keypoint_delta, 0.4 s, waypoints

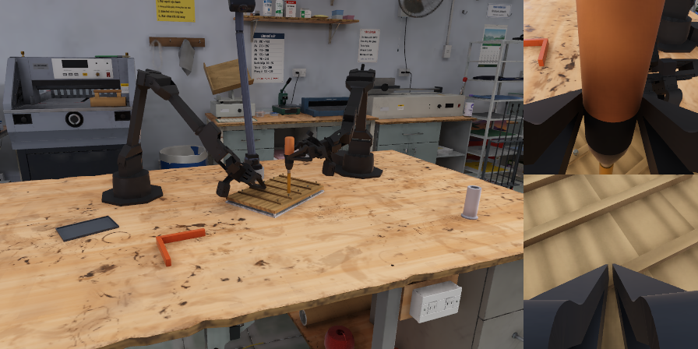R 6 427 1253, 66 67 34, 46 0 -89, 3. L 92 303 1196, -93 31 -22, -23 0 97, 30. Camera 1230, 0 29 96, 100 -1 0

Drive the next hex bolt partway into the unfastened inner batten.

R500500500 L501507495502500500494501519
